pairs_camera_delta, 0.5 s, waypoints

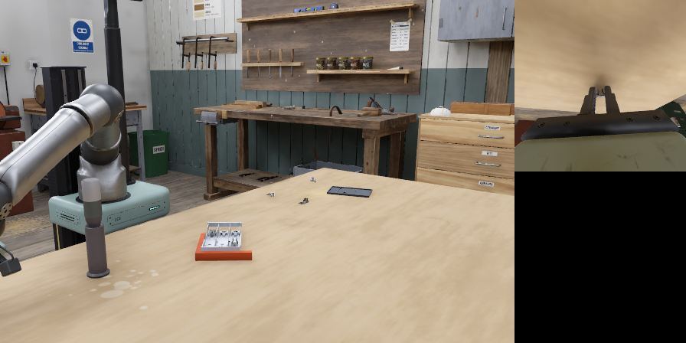R -548 238 835, -43 84 32, -29 21 -93, 16. Base. Camera 430, 0 -98 -22

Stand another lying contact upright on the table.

position x=+33 y=-66 z=-10 rotation rx=-0.9 ry=-3.9 rz=-5.3 grip=-3
